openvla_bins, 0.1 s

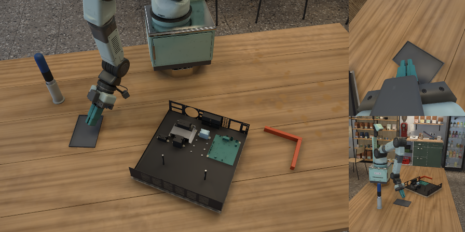R -298 19 1086, -43 88 18, -70 -45 55, 6. Camera 892, -2 -64 -76

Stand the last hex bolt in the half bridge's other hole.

146 126 126 129 155 121 19
